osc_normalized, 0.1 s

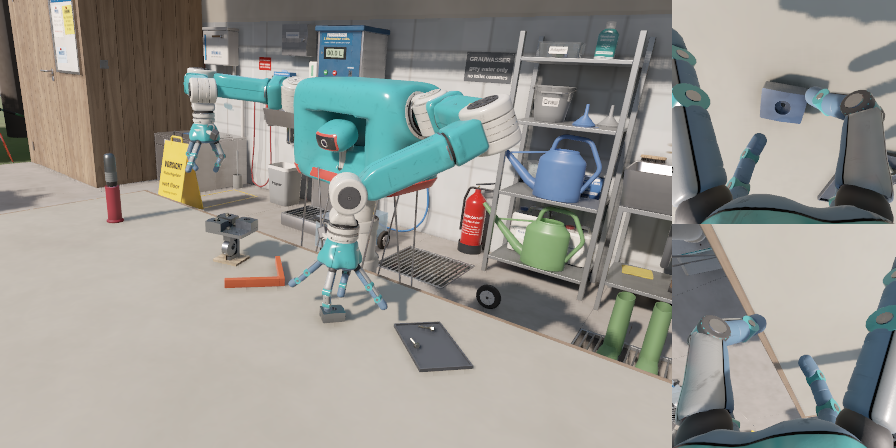R 394 -249 180, -1 0 -100, 57 -82 -1, 46, tips 0 -30 123, 96 0 109, 0 30 123, -96 0 109. L 460 387 43, 4 -3 -100, -89 -45 -3, 55, tips 0 34 123, 93 0 112, 0 -34 123, -97 0 108. Base. Camera 1041 986 470, -66 -69 -31, -73 68 6

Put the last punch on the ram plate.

[0.000, 0.000, 0.000, 0.000, 0.000, 0.000, 0.28, 0.000, 0.000, 0.000, 0.000, 0.000, 0.000, 0.000, 0.000, 0.000, 0.000, 0.000, 0.000, -0.010, -0.008, 0.006, -0.023, -0.007, 0.272, 0.13, 0.000, 0.000, 0.000, -0.006, 0.000, 0.005, 0.000, 0.000, 0.000, 0.000, 0.000, 0.000, 0.000, 0.000, 0.000]
